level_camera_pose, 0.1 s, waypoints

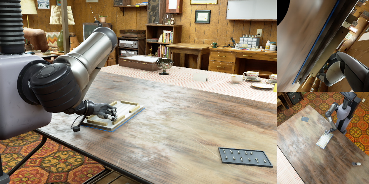R -81 404 1013, 91 36 -19, 19 2 98, 0, tips 15 33 90, 16 44 91, 5 37 59, -8 34 53. Base. Camera 438, 0 27 96, 100 -1 0
R480601503591536481519502598000t500500500i500500500m500500500r500500500 B500500500

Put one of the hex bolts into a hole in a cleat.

R480601503591536482519502598000t500502499i500499499m500500501
